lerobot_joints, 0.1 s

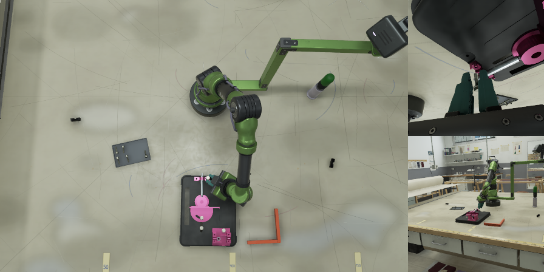R joints -31 34 -23 104 -33 76 116, 356 4 73, -25 -44 -86, 86 -51 1, 14. Camera 417 -34 1364, -18 1 -98, 0 100 1
{"j1.pos": -31.4, "j2.pos": 33.6, "j3.pos": -22.7, "j4.pos": 104.4, "j5.pos": -32.9, "j6.pos": 76.1, "j7.pos": 116.3, "grip.pos": 14}

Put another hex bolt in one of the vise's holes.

{"j1.pos": -32.0, "j2.pos": 33.8, "j3.pos": -22.9, "j4.pos": 105.0, "j5.pos": -32.8, "j6.pos": 74.4, "j7.pos": 118.1, "grip.pos": 0}
